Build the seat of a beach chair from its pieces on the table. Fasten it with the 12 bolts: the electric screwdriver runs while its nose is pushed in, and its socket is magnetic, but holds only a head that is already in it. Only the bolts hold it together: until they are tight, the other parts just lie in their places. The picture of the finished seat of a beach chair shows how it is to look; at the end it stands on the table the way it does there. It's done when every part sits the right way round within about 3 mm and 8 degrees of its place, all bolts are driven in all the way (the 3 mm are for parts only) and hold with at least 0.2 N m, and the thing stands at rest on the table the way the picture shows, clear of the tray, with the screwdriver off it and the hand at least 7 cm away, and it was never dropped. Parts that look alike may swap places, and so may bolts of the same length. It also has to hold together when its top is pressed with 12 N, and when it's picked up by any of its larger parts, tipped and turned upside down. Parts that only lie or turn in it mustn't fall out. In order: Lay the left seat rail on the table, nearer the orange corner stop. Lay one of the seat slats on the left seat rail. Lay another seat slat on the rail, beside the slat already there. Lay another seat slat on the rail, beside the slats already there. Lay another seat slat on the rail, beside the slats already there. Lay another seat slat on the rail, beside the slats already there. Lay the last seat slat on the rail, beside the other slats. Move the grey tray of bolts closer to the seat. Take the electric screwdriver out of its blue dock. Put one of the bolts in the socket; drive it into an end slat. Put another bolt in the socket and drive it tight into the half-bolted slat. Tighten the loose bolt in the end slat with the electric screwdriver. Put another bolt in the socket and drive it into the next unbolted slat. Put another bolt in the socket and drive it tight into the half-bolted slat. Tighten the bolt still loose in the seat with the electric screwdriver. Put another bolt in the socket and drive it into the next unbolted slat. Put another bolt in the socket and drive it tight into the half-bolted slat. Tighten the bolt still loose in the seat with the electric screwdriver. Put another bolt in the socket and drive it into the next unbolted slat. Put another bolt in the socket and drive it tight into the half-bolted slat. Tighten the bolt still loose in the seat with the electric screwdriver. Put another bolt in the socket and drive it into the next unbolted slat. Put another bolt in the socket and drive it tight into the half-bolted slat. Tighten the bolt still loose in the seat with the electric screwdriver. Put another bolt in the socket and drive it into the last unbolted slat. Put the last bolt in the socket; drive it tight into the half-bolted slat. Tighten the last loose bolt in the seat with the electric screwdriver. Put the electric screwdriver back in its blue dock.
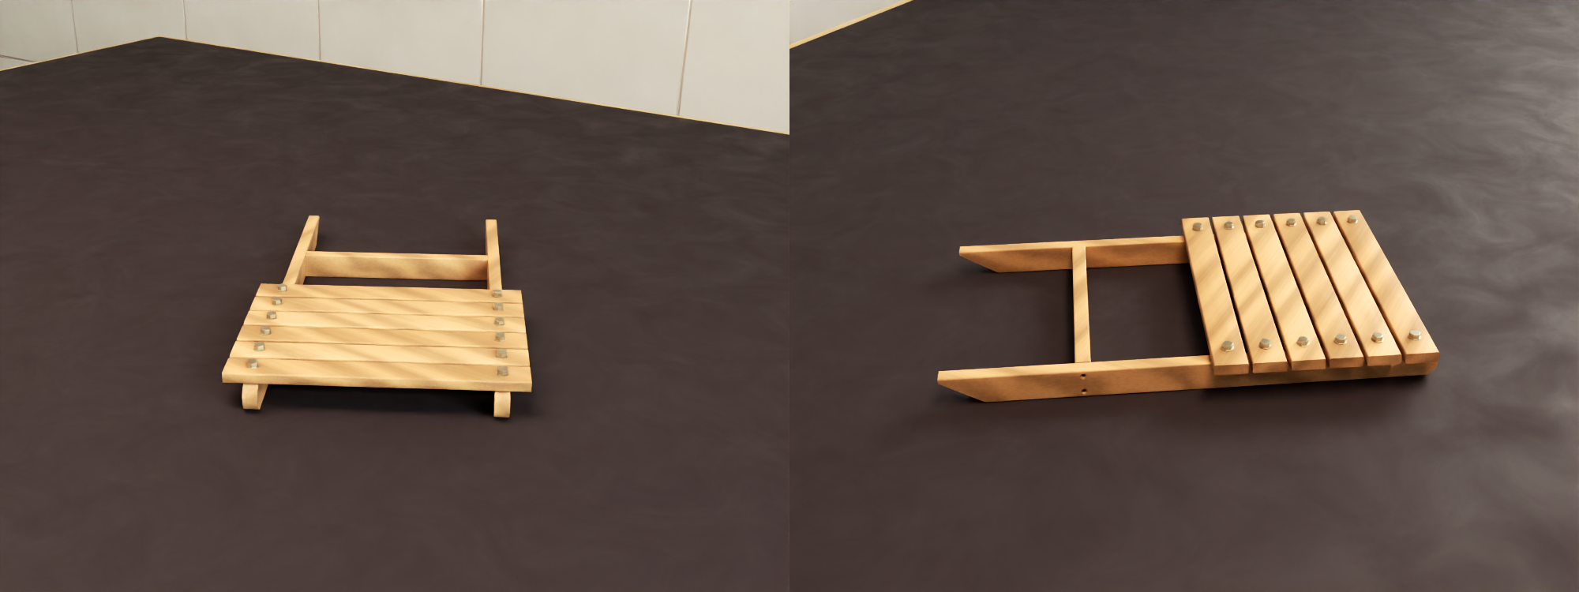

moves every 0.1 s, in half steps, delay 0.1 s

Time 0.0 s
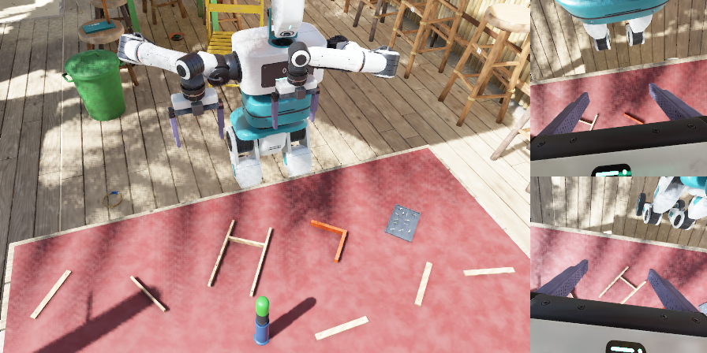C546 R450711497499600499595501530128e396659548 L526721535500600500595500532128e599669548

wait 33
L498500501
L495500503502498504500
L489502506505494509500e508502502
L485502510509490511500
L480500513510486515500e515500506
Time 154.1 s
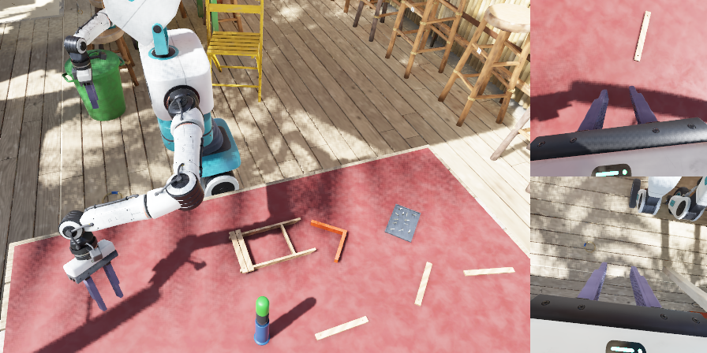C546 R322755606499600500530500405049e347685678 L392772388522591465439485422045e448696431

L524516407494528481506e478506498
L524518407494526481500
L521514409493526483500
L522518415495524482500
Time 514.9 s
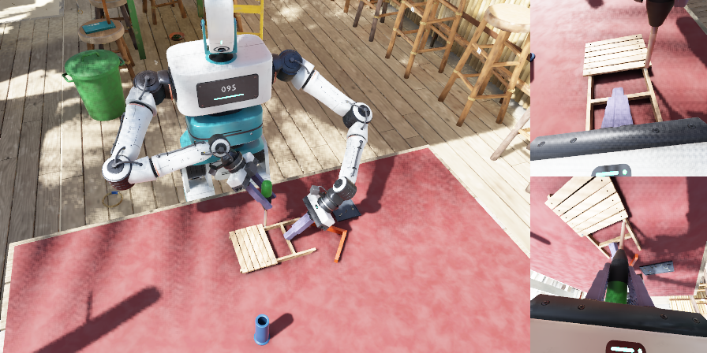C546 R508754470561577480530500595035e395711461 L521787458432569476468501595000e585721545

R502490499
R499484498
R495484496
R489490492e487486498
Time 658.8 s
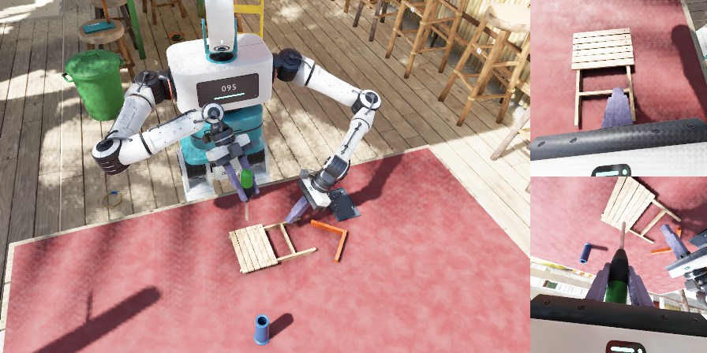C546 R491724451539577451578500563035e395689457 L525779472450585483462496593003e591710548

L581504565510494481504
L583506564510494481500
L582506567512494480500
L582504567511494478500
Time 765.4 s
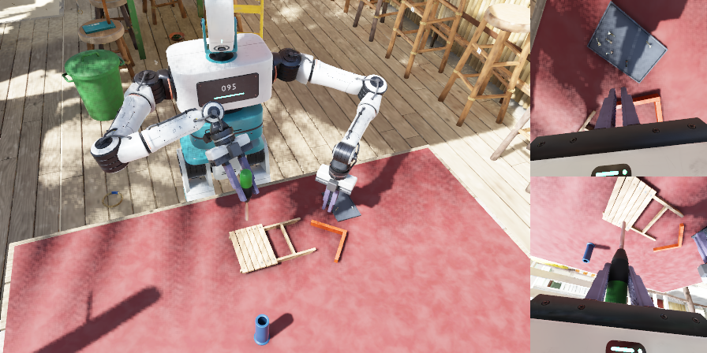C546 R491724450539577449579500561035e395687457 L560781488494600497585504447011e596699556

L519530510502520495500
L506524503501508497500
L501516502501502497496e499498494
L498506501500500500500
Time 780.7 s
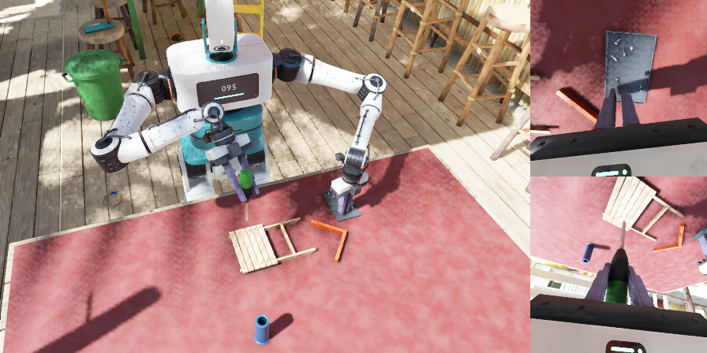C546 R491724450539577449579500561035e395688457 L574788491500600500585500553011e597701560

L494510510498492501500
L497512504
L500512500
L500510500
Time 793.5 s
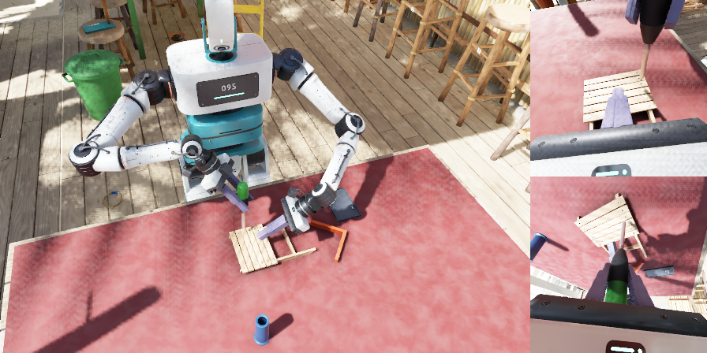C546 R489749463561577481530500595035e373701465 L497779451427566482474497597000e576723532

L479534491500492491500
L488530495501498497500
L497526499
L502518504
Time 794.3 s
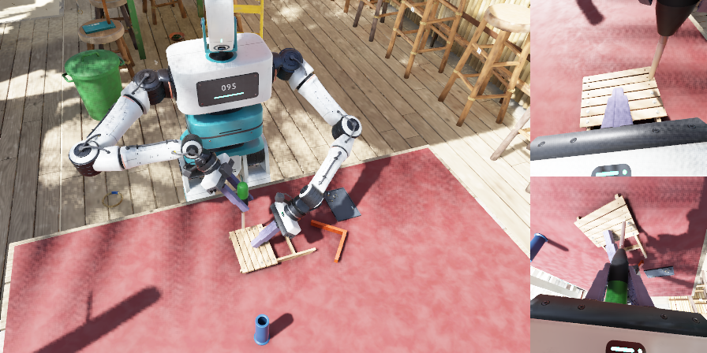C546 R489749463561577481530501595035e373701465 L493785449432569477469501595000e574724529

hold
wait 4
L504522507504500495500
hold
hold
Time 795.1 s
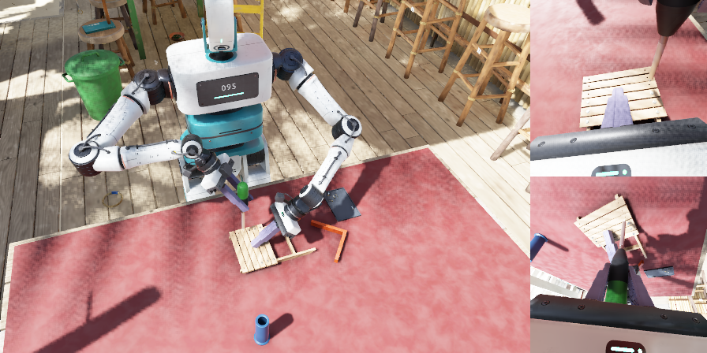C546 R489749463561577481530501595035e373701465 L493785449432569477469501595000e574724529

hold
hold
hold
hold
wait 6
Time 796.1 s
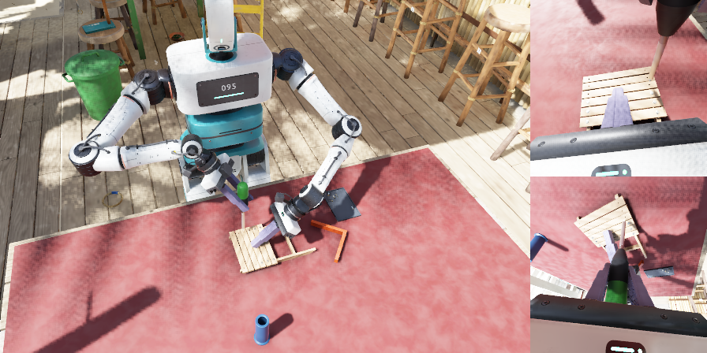C546 R489749463561577481530501595035e373701465 L493785449432570477468501595000e574724529

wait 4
R502500499
R502504499
R500508500
R501510502
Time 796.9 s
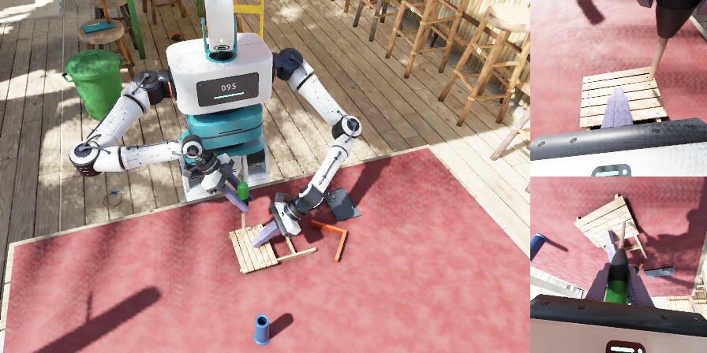C546 R489749463561577481530501595035e373701465 L493785449432570477468501595000e574724529

R502512499
R502510499
hold
R500502500
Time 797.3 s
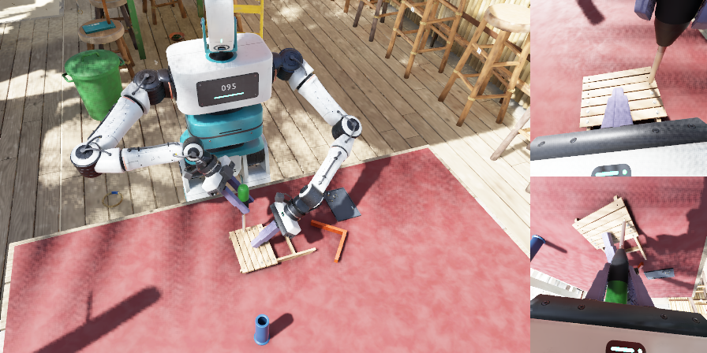C546 R489752464561577481530500595035e373702466 L493785449432570477468501595000e574724529

R500502500
R500502500
R499502498
hold
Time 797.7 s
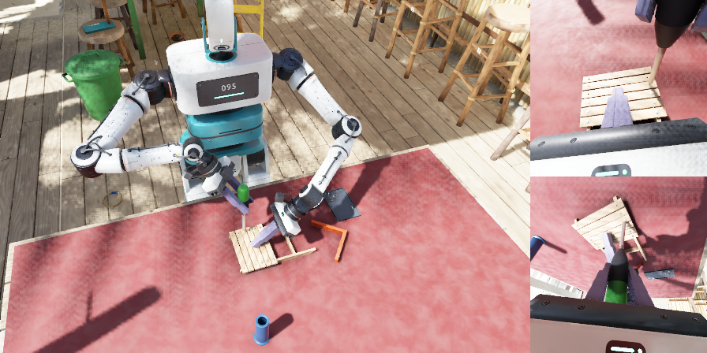C546 R489752464561577481530501596035e373703466 L493785449432570477468501595000e574724529

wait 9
R502500499
R502502499
R500504500
R500504500
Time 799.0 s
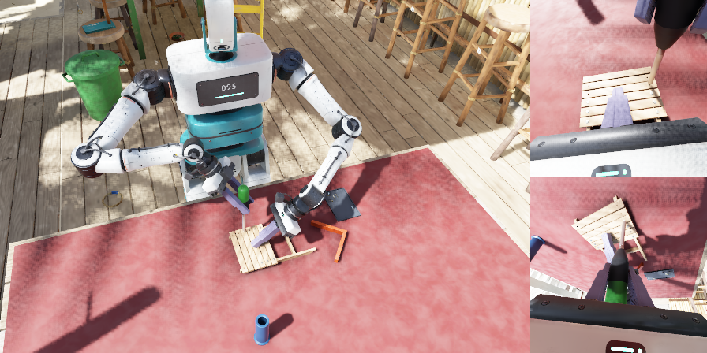C546 R490753464561577481530501595035e373703466 L493785449432570477468501595000e574724529

R500504500
hold
R501502497
R501502497
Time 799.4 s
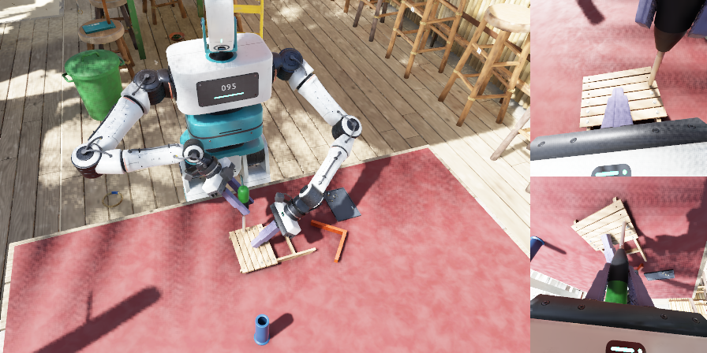C546 R490754464561577481530501595035e373703466 L493785449432570477468501595000e574724529

hold
hold
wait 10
R500502500
R499504498
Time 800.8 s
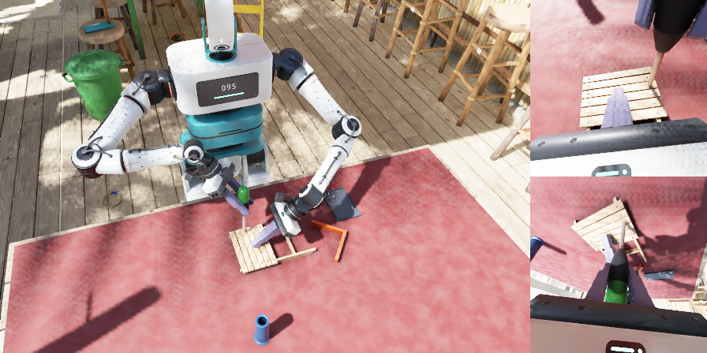C546 R490754464561577481530501595035e373704466 L493785449432570477468501595000e574724529

R499506498
R501508497
R502508499
R502508499
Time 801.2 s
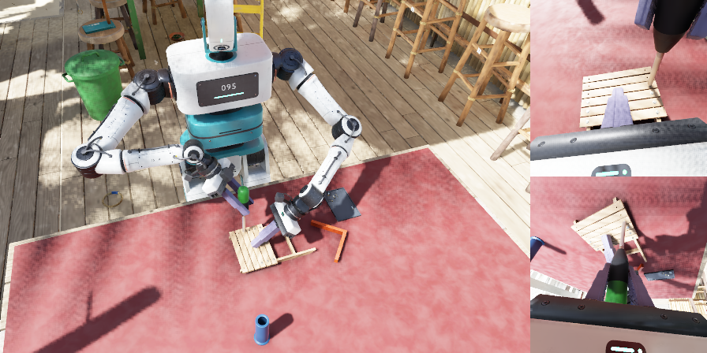C546 R489754464561577481530501596035e373704466 L493785449432570477468501595000e574724529

hold
R499508498
hold
R501510497
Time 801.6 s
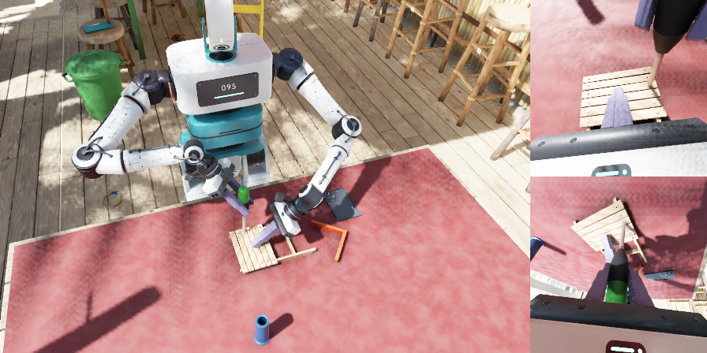C546 R490754464561577480530501596035e373704466 L493785449432570477468501595000e574724529

hold
R500510500
hold
R501510497
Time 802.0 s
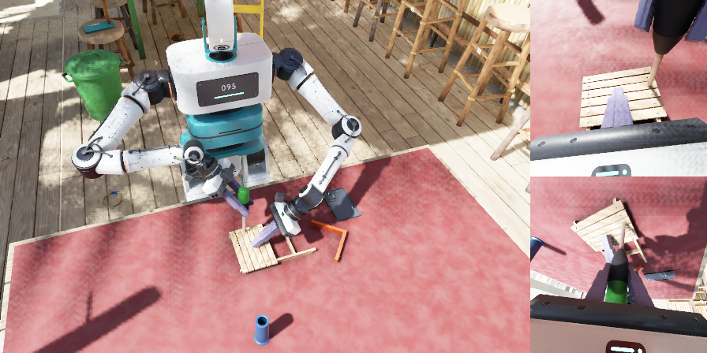C546 R490755464561577480530501596035e373704466 L493785449432570477468501595000e574724529

R501510497502502499500
hold
hold
hold
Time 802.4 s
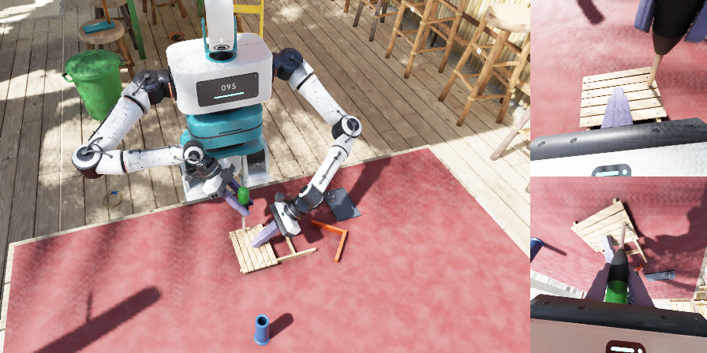C546 R489755464561577480530501595035e373704466 L493785449432570477468501595000e574724529

hold
hold
hold
hold
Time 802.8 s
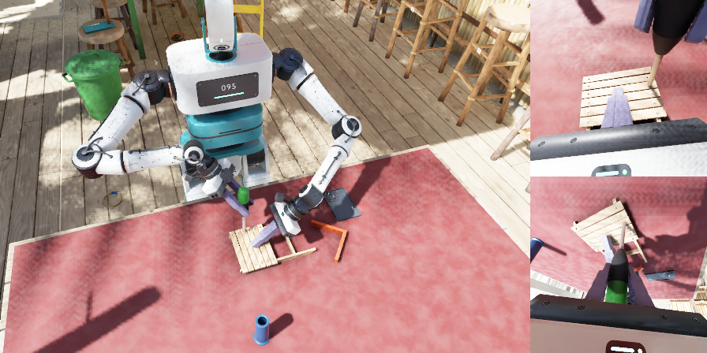C546 R489755464561577480530501595035e373704466 L493785449432570477468501595000e574724529

R502504499
R501500497
R502500499
hold
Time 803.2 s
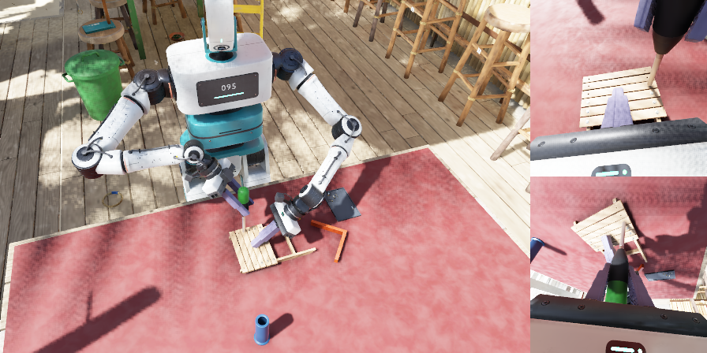C546 R489754464561577480530500595035e373704466 L493785449432570477468501595000e574724529

R502502499
hold
hold
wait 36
R502496499
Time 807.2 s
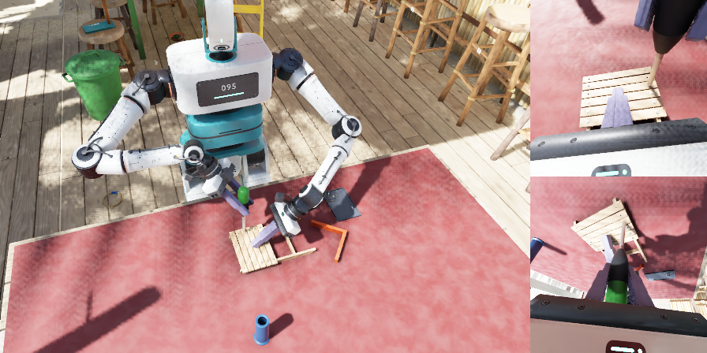C546 R489754464561577480530501595035e373704466 L493785449432570477469501595000e574724529

R502490499
R502472499
R502452499
R501446493501506502500 L504520507
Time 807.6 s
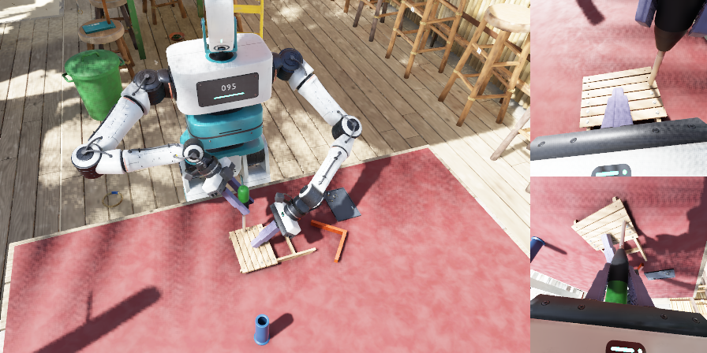C546 R490752464561577480530500595035e373703466 L493785449432570477469500595000e574724529

R502442487501514502500 L503516505
R503444480501524502500e530468479 L503506505
R503448473502536504500 L502494504e504488495
R505450468501542502500 L504476503498504496500
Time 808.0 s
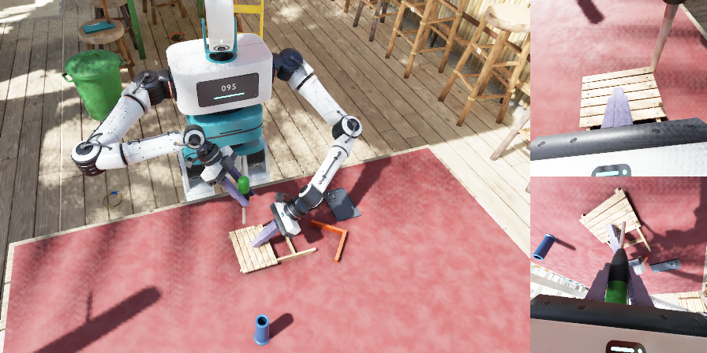C546 R490740461558578475540500591035e377697462 L493785449432570478469500595000e574724529

R506448465500544500500 L509460504490512494500
R502454467499544498500 L521470518479526487500
R503454469496540497500 L532480526465542478500
R502464478496530497500 L540492535458556473500
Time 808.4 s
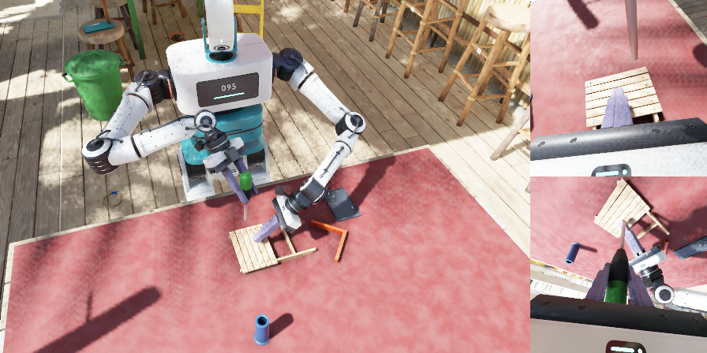C546 R491729454546578458568499573034e389690458 L495779451435573479479509597000e577719530

R499476487498520496500 L546500541454564471514
R500488491498510496500 L549504544453568469506
L549506544454570471507e529476527
L548506542457572471500
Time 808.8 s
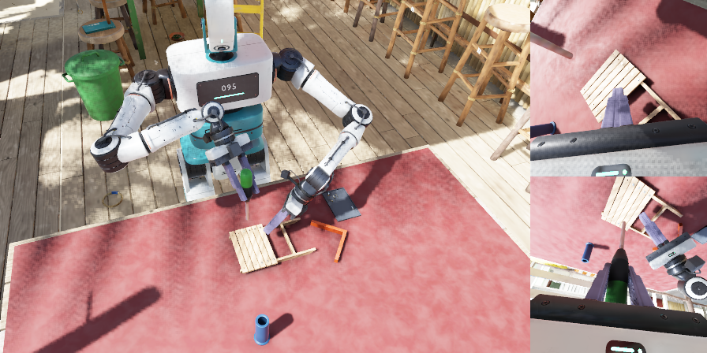C546 R491723450540576449579499561035e395687457 L505778460443580481529542586000e583715536

L548504542459574470500
L548504542461576471500
L550502541462576473504
L548502542465578474500
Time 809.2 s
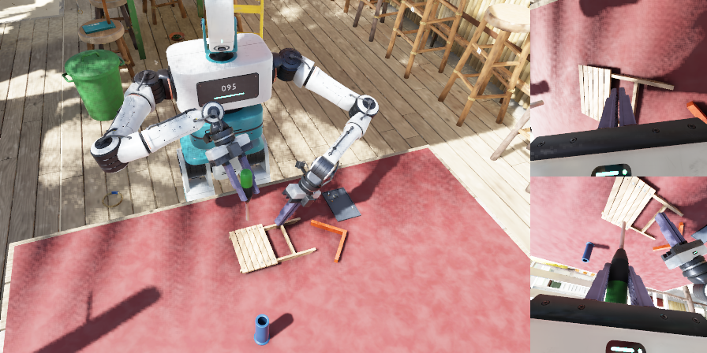C546 R491723450540576449579499561035e395687457 L515779470452586484577550540004e589711542

L548502542467580473500
L550502541469580473500e516474525
L551504543472580474503
L551504543475582475500
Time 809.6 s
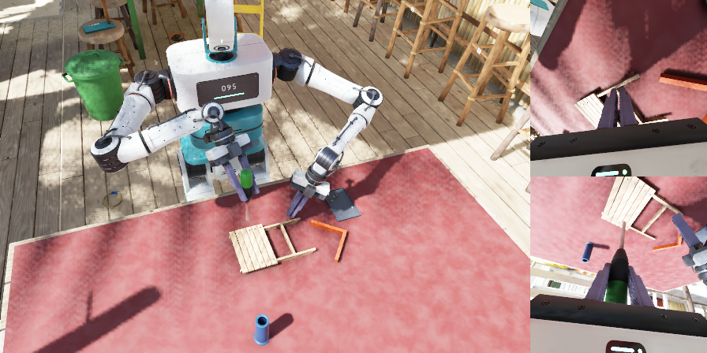C546 R491724450540576449579499561035e395687457 L526779479462591487591534476006e593706549

L550502541478584476500
L550502541479584478500
L549502544481586478503
L549502544483586477500
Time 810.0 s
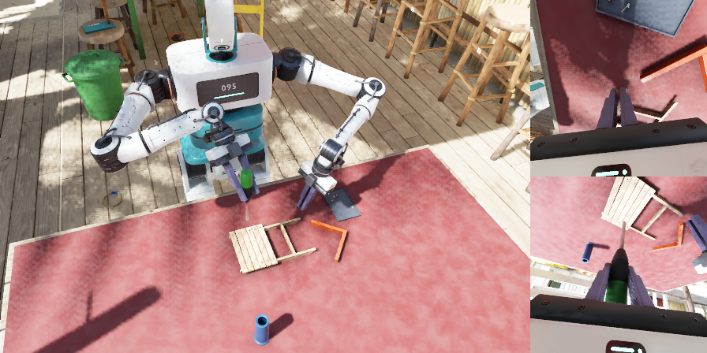C546 R491724450540576449579499561035e395687457 L537780489472595490561510421007e596702557

L548502542486586478500
L548502542489586481500
L548502542492588482500
L550502541492588482500e507478530
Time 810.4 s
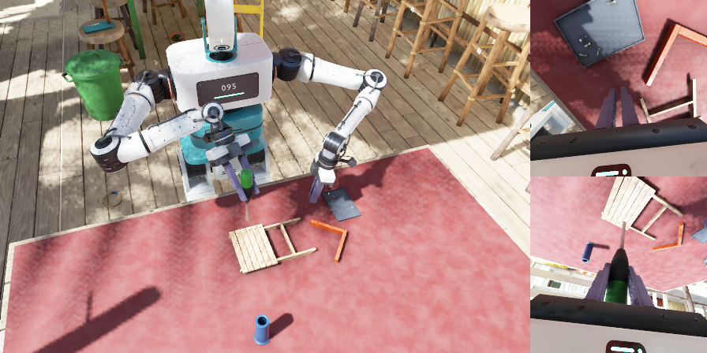C546 R491724450540576449579499561035e395687457 L548780499483598495500495400010e597698564

L551500543495588482505
L547502540498582483500
L543510536501576486500
L532520528503558489500
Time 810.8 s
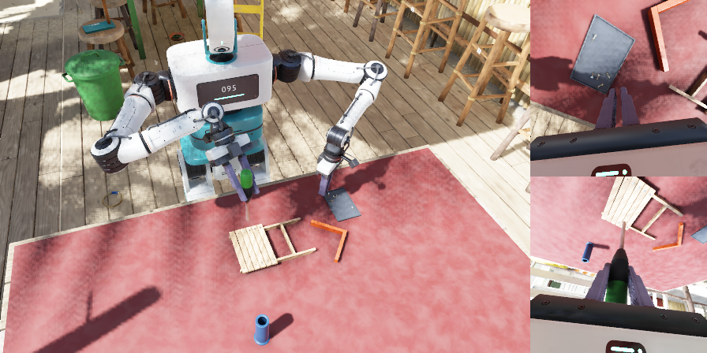C546 R491724450540576449579499561035e395688457 L558781508494600498438495422010e599694572

L520528516502536495505
L510528506501516497497
L504522503
L500512500
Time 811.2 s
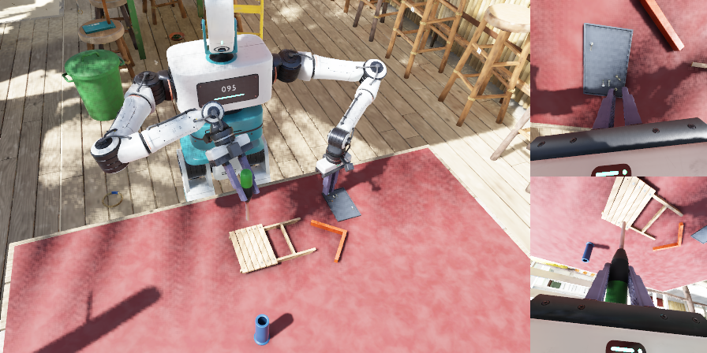C546 R491724450540576449579499561035e395688457 L563786512499600500417500444015e598695574

L500504500500500500500
hold
hold
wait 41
L502502495
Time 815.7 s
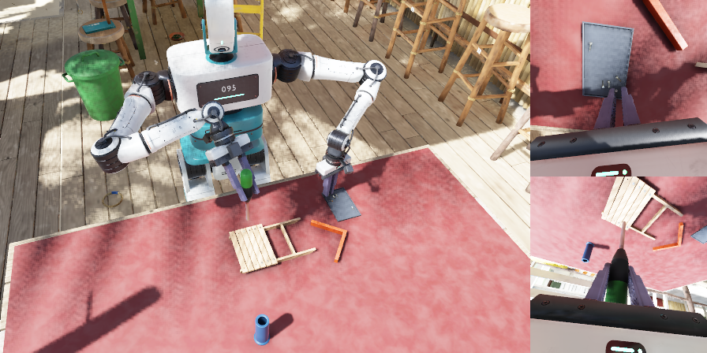C546 R491724450540576449579499561035e395688457 L563788512499600501417500444012e598695573

L507502487
L513504479
L519506472
L520508471
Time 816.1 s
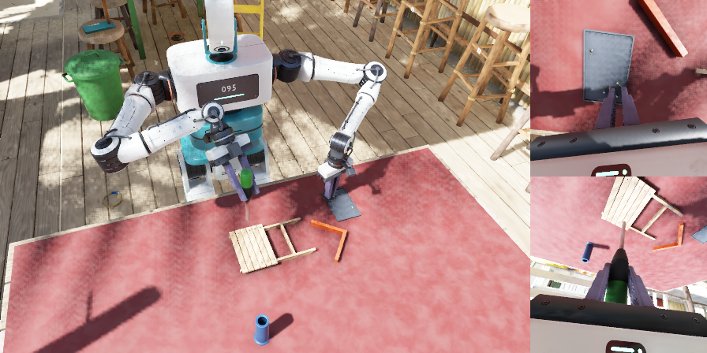C546 R491724450540576449579499561035e395688457 L566788508499600501417500444012e598696571

L518510474
L510512485
L503514494497500499500
L502512499
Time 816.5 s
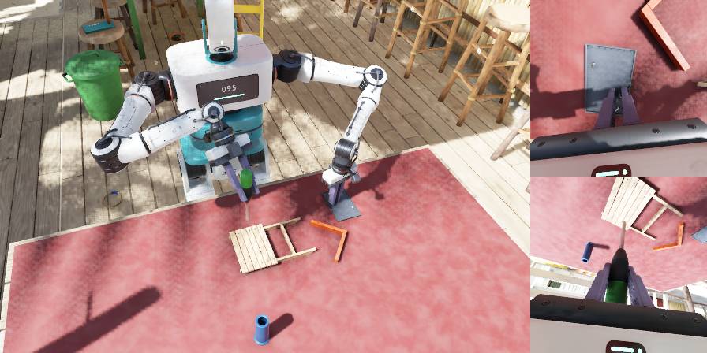C546 R491724450540576449579499561035e395688457 L569791504499600501417500444012e598697568

L500510500
L500506500
hold
hold
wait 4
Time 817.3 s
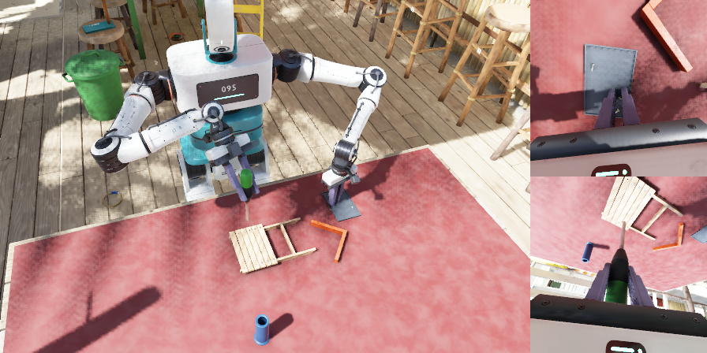C546 R491724450540576449579499561035e395688457 L569792504500600500417500444012e598698568

hold
hold
hold
hold
hold
hold
L500504500500500500494
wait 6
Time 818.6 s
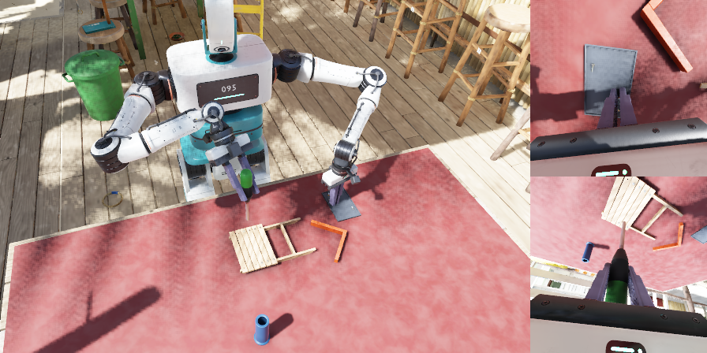C546 R491724450540576449579499561035e395688457 L569792504500600500417500444006e598698567

L498500501500500500497
L499496503
L500492500500494500500
L502486499500482500500
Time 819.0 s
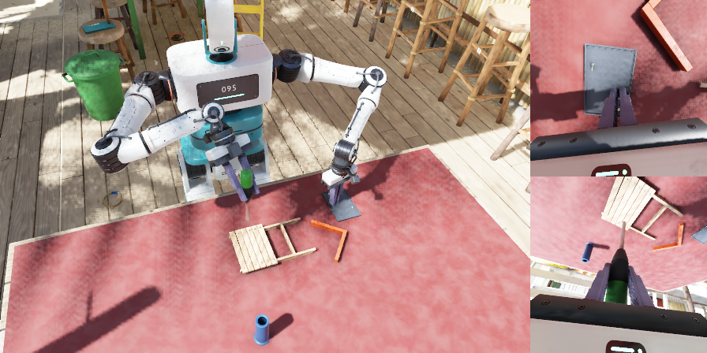C546 R491724450540576449579499561035e395688457 L569792504500600500417500444006e598698567

L500488500500466500506
L501494502500450500500
L501498502500438500500e500494500
L503498501500434500500
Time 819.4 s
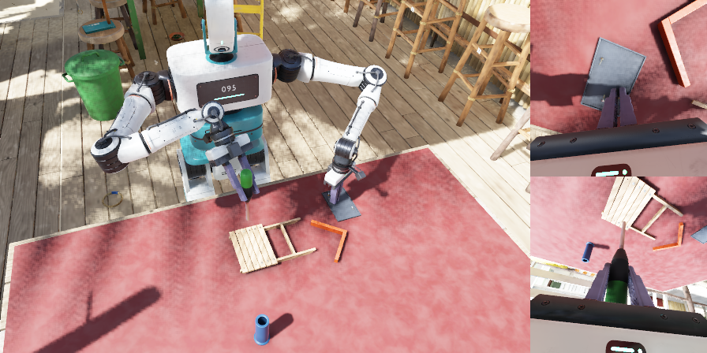C546 R491724450540576449579499561035e395688457 L569790504500600500438500421006e598698568

L502500499500432500500
L500502500500430500500
L500500500500430500500
L501500502500432500500
